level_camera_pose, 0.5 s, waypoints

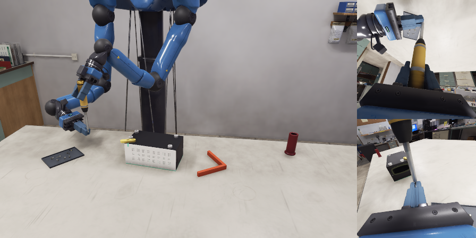R -396 507 1038, 81 29 -51, -53 0 -85, 3. L -400 337 1015, -41 79 -46, 75 0 -66, 34. Base. Camera 609, 1 39 92, 100 -1 0
R401627509581529449447500415003 L400584504459579454575500434034 B500500500

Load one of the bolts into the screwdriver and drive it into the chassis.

R401627509585507447447500415006 L400585504459578454575500434024
